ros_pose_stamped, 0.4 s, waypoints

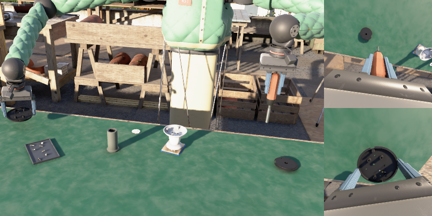R 672 -678 60, -8 -11 -99, 49 -87 5, 104. L 701 338 283, 0 1 -100, 1 -100 -1, 29. Base. Camera 1753 144 668, -89 -16 -42, -19 98 3
right_pose: {position: {x: 0.6720, y: -0.6780, z: 0.0605}, orientation: {x: 0.966, y: 0.250, z: -0.053, w: 0.041}}
right_gripper: {position: 0.1035}
left_pose: {position: {x: 0.7012, y: 0.3383, z: 0.2825}, orientation: {x: -1.000, y: -0.003, z: 0.001, w: 0.003}}
left_gripper: {position: 0.0286}
base: {forward: 0.0000, left: 0.0000, turn_left: 0.000}

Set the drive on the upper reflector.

right_pose: {position: {x: 0.6652, y: -0.5603, z: 0.0791}, orientation: {x: 0.877, y: 0.478, z: -0.048, w: 0.018}}
right_gripper: {position: 0.0939}
left_pose: {position: {x: 0.7013, y: 0.3382, z: 0.2832}, orientation: {x: -1.000, y: -0.002, z: 0.001, w: 0.003}}
left_gripper: {position: 0.0000}
